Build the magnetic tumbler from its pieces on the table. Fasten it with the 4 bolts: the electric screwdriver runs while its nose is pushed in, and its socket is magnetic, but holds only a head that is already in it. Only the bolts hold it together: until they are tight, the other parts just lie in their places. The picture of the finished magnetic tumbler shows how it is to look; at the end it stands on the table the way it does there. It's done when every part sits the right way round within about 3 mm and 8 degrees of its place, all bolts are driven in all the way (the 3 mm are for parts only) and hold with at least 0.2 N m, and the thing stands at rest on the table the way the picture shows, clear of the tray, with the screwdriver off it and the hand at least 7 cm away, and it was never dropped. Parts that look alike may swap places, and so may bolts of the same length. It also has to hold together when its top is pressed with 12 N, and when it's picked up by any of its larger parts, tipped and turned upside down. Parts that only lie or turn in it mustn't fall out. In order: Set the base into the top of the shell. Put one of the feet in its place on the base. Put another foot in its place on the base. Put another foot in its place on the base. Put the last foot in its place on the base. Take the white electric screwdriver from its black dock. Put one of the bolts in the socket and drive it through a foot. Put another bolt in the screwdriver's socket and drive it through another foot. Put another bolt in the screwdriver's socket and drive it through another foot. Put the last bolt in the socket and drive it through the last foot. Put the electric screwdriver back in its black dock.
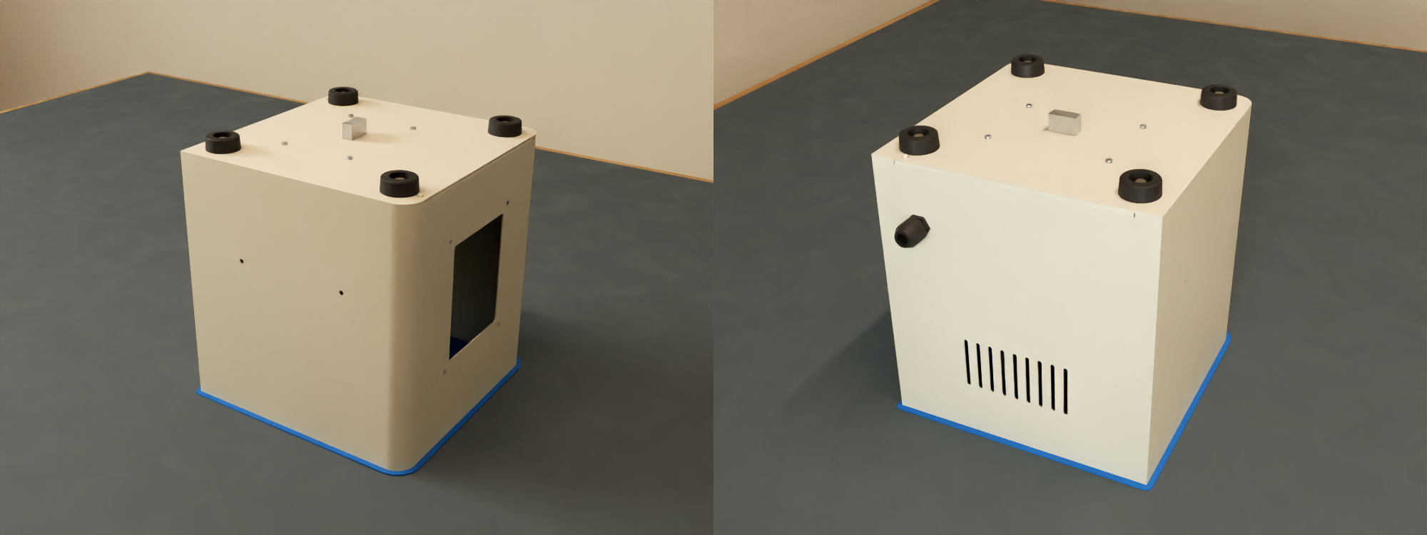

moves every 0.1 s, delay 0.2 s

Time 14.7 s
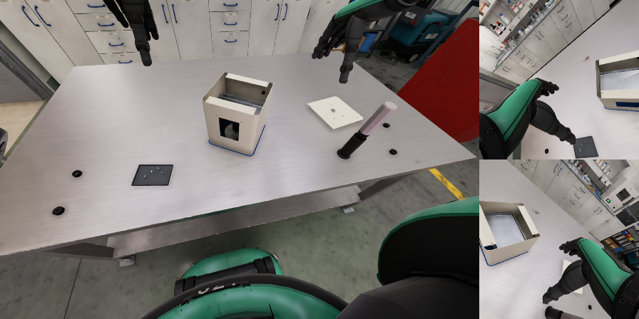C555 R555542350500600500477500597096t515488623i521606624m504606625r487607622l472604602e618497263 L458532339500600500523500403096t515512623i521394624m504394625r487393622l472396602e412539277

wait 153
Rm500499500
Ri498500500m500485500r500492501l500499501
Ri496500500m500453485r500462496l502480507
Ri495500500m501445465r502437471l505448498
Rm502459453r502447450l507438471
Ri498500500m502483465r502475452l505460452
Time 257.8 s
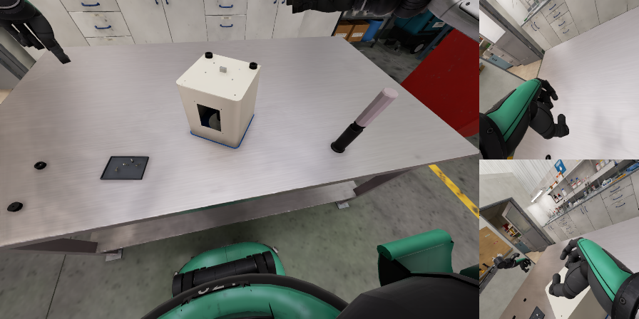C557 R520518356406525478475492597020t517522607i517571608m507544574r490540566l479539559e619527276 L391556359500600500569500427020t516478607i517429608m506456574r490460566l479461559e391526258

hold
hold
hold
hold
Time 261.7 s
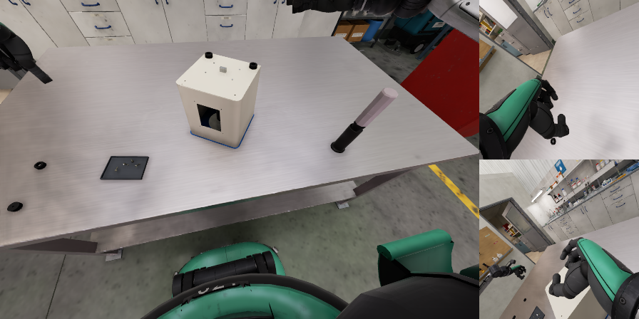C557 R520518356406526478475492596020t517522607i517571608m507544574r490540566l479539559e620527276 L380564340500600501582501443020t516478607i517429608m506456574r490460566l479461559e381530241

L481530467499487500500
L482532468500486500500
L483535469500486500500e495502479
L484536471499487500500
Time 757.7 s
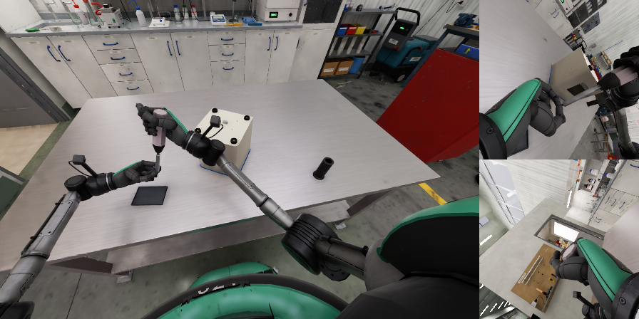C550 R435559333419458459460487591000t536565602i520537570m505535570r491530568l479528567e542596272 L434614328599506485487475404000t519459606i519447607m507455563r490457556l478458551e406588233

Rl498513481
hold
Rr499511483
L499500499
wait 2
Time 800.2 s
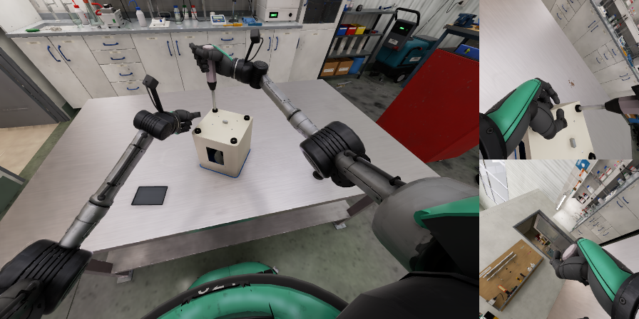C550 R462543388408495460462482591000t536565602i520536570m506535570r491530568l479528567e550560309 L463586374566534567573454450004t518467606i518440608m506456574r490459565l478461560e419586255

hold
hold
Rt498506497
hold
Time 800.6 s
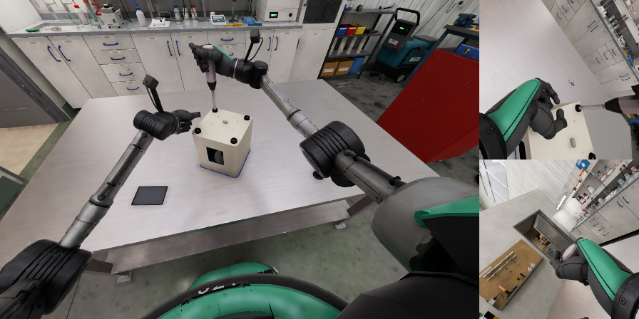C550 R462543388408495460462482591000t536565602i520536570m505535570r491529568l479528567e550560309 L463586374566534567573454450004t518467606i518440608m506456574r490459565l478461560e419586255

hold
hold
R501504501
R501505501
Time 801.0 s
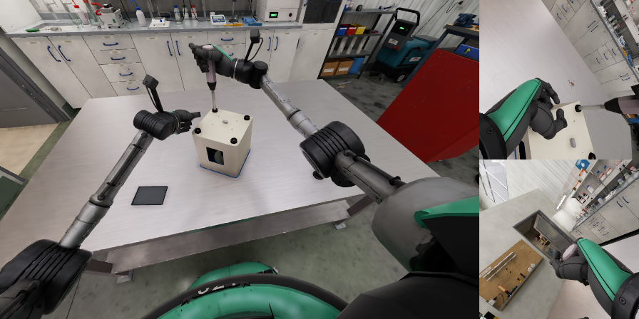C550 R462543388408495460462482591000t536565602i520536570m505535570r491529568l479528567e550560309 L463585374566534567573454450004t518467606i518440608m506456574r490459565l478461560e419586255

hold
R501505501m500508486
hold
R501505501
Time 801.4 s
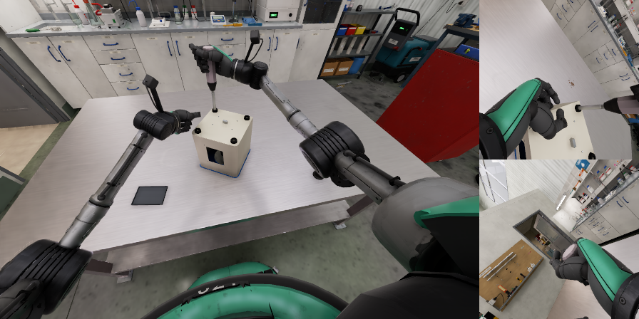C550 R462543388408495460462482591000t536565602i520536570m505535570r491529568l479528567e550561309 L463585374566534567573454450004t518467606i518440608m506456574r490459565l478461560e419586255

R500505501
R500506501
hold
hold
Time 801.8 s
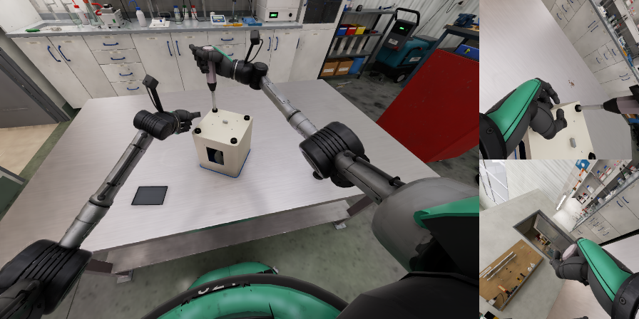C550 R462544388408495460462482591000t536565602i520537570m506535570r491529568l479528567e550561309 L463585374566534567573454450004t518467606i518440608m506456574r490459565l478461560e419586255

R501505501
R501506501
hold
Rr499511483
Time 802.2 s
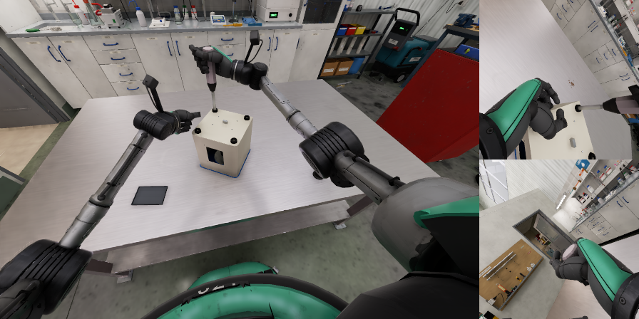C550 R462544388408495460462482591000t536565602i520537570m506535570r491529568l479528567e550561309 L463585374566534567573454450004t518467606i518440608m506456574r490459565l478461560e419586255

Rt498506496
R501506502
hold
hold
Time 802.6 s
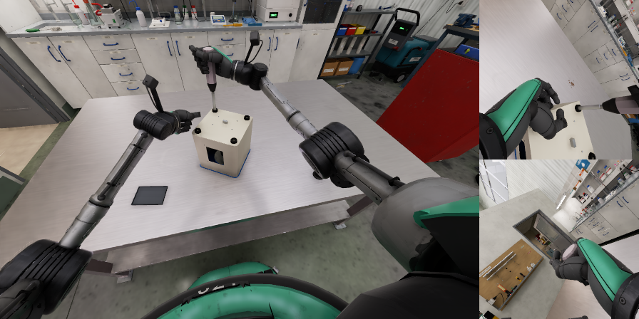C550 R462544388408495460462482591000t536565602i520536570m506535570r491530568l479528567e550561309 L463585374566534567573454450004t518467606i518440608m506456574r490459565l478461560e419586255

R501506501
hold
R501506502
R501506502
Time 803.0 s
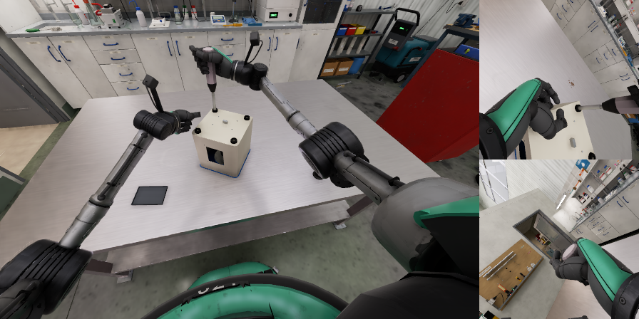C550 R462545388408495460462482591000t536565602i520536570m506535570r491530568l479528567e550561309 L463585374566534567573454450004t518467606i518440608m506456574r490459565l478461560e419586255

hold
hold
R501506502
Rr498511483
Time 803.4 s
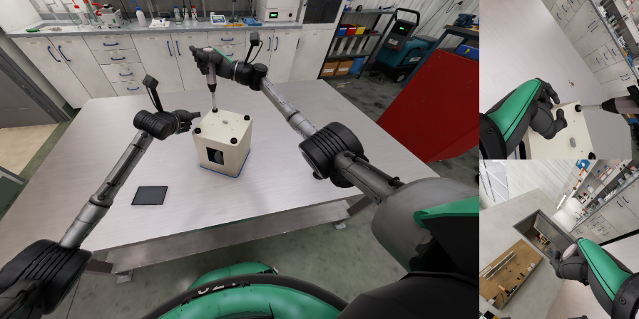C550 R462545388408495460462482591000t536565602i520536570m506535570r491530568l479528567e550561309 L463585374566534567573454450004t518467606i518440608m506456574r490459565l478461560e419586255

R501506501
hold
hold
R501506502
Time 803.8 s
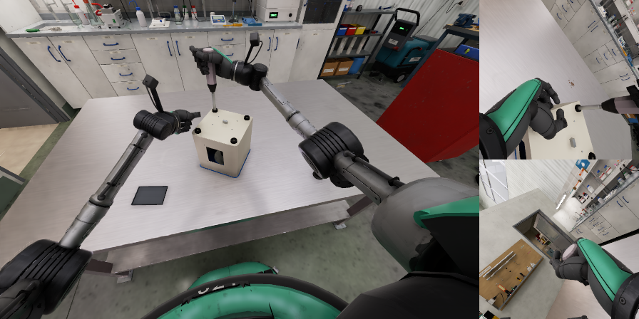C550 R462545388408496460461482590000t536565602i520536570m506535570r491529568l479528567e550561309 L463585374566534567573454450004t518467606i518440608m506456574r490459565l478461560e419586255

hold
hold
hold
hold
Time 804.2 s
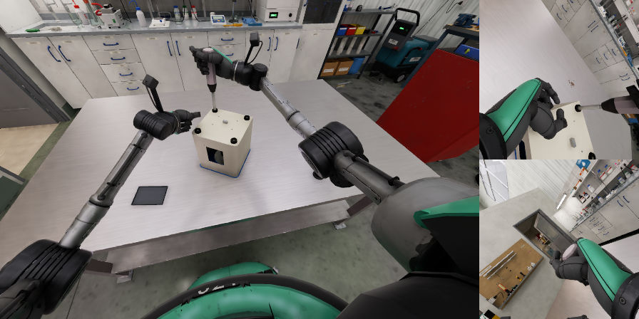C550 R462545388409496460461482590000t536565602i520536570m506535570r491529568l479528567e550561309 L463585374566534567573454450004t518467606i518440608m506456574r490459565l478461560e419586255

hold
hold
Rm499508487e461516486
hold
hold
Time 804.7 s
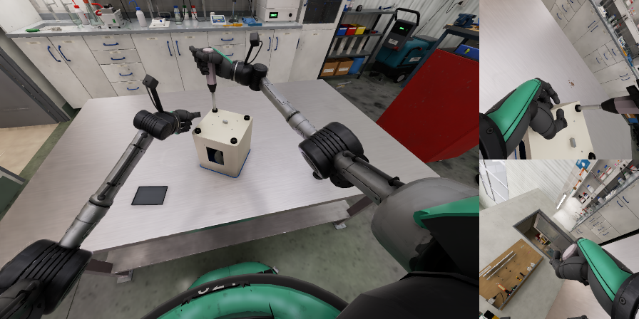C550 R461544387409496460461481590000t536565602i520537570m505535570r491529568l479528567e546562308 L463585374566534567573454450004t518467606i518440608m506456574r490459565l478461560e418586255

R500507502
R501502501
R502499501
R501496501
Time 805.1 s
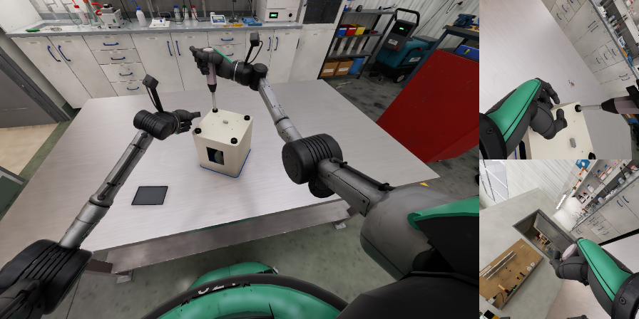C550 R462545388408496460461482591000t536565602i520536570m505535570r491529568l479528567e540564306 L463585374566534567573454450004t518467606i518440608m506456574r490459565l478461560e419586255

R501492501
R501487500
R501481499
R501483498
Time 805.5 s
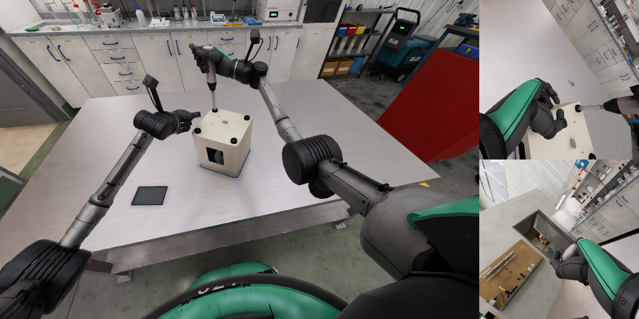C550 R462542388408494460462483591000t536565602i520536570m505535570r491529568l479528567e540564305 L463586374566534567573454450004t518467606i518440608m506456574r490459565l478461560e419586254

R500489499t497506497
R500493500
hold
Rm500508487
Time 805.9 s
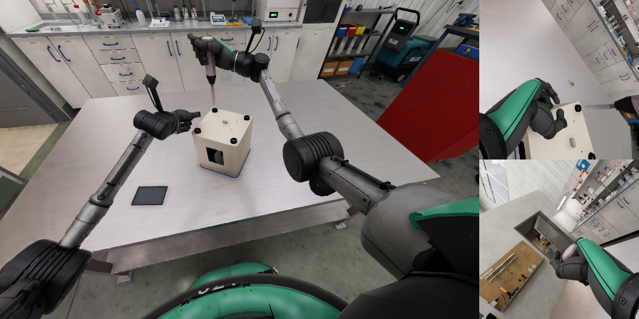C550 R462537388408494460462482591000t536565602i520537570m505535570r491529568l479528567e540563306 L463586374566534567573454450004t518467606i518440608m506456574r490459565l478461560e419586254

hold
hold
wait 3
R500499499
hold
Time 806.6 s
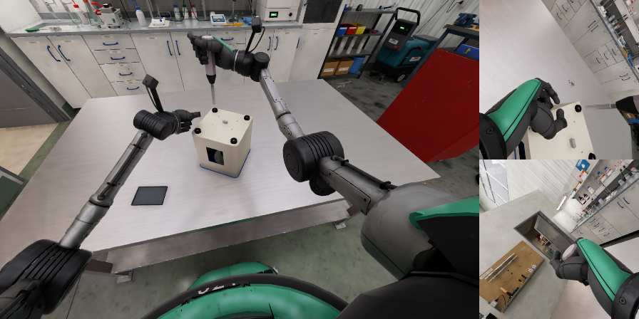C550 R462537388408494460462482591000t536565602i520537570m505535570r491529568l479528567e540563306 L463586374566534567573454450004t518467606i518440608m506456574r490459565l478461560e419586254

Rt498506496l499513481
hold
hold
hold
hold
hold
Rl498512480
hold
hold
Rt498507496
hold
hold
hold
hold
Rr499511483
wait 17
Rt498507495
hold
hold
hold
hold
hold
hold
hold
Rt498506496
hold
Rt498506497
hold
hold
hold
Rm500508486
Rr498511484
hold
Rt498507496
hold
hold
hold
hold
hold
hold
Rr499511483
hold
hold
Rt498507495
hold
hold
hold
hold
hold
hold
hold
hold
hold
hold
R501496499
R502493498r498510483 L500498499
R509490496501502499500m500508487 L499497499
R519488494501504499500e518516495 L497495498
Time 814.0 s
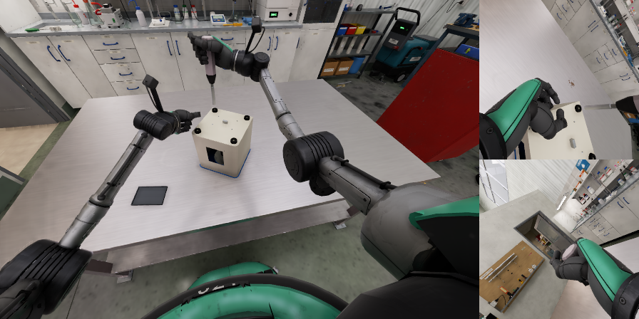C550 R462536387408494460462482591000t536565601i520536570m506535570r491530568l479528567e541563306 L463585374566534567573454450004t518467606i518440608m506456574r490459565l478461560e419586254

R531489490500505500500e533521493 L495494497
R539492486500506500500e543524488 L494495496
R546495483500508499500 L491495495
R549498482501510499500 L489496494
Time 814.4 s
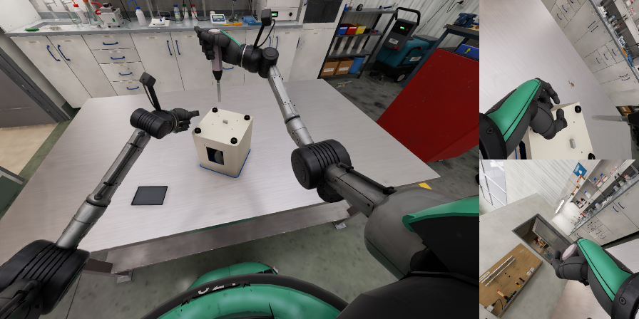C550 R474532384405494468469483594000t536565601i520536570m506535570r491530568l479528567e553572303 L461584373566534567573454450004t518467606i518440608m506456574r490459565l478461560e417586254

R550500482501511500500 L486495494
R549503483501510500500 L484496493
R549505484501510500500 L482496492
R549507484500510500500 L481496491
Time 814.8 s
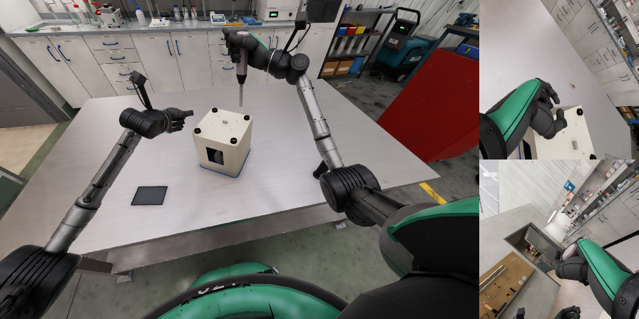C550 R495533378401495484485482597000t536565601i520536570m506535570r491529568l479528567e571582292 L455582370566534567573454450004t518467606i518440608m506456574r490459565l478461560e413585251

R550508483500511500500 L480496490
R551508484501511499500 L479496490e484495488
R550508484501510499500m499508487 L479496490
R549508484500510500500 L478496490
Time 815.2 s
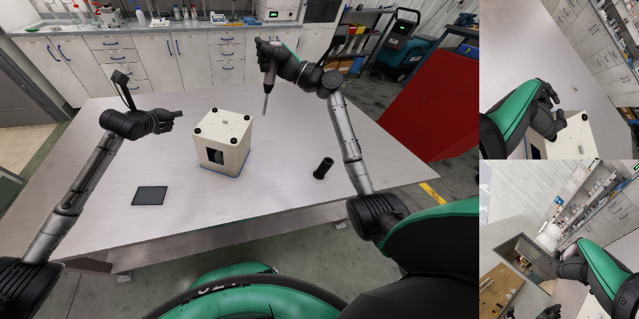C550 R514536372400494498499483598000t536565601i520536570m506535570r491529568l479528567e584588278 L447581367566534567573454450004t518467606i518440608m506456574r490459565l478461560e407584246

R549510485500511500500 L479497491
R550512485500511499500 L479496491
R550514485501511499500r499511483 L479498491
R550516485501511500500 L480498491
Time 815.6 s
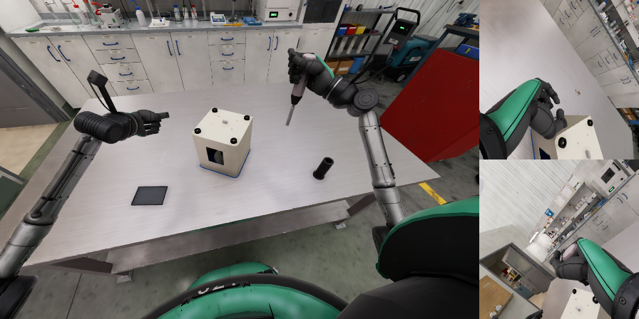C550 R535540366401495514515483597000t536565601i520536570m505535570r491529568l479528567e592592262 L438579363566534567573454450004t518467606i518440608m506456574r490459565l478461560e402582241

R549518485500511500500 L481498491
R547519485500511499500 L482498491
R545520485500511499500 L484498492e489493490
R543522487500510500500t497507496 L486499494
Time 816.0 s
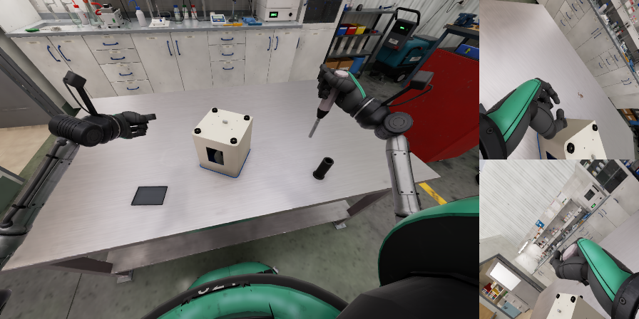C550 R558548360405495532533482593000t536565601i520536570m505535570r491530568l479528567e591595246 L429578358566534567573454450004t518467606i518440608m506456574r490459565l478461560e398580235

R536523490500508500500 L487498495
R527523493500505499500m500508487 L489499495
R517519496500503499500 L491500495
R507512499500502499500 L493500496
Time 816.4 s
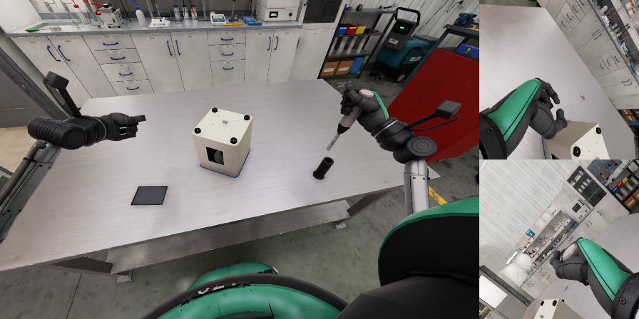C550 R572556356410494542543482589000t536566602i520536570m505535570r491530568l479528567e586597238 L424578356566534567573454450004t518467606i518440608m506456574r490459565l478461560e394578232

R502507500t498507496 L494499498
R501503500 L496499499
R501501500 L498499499
R500500500499500500500
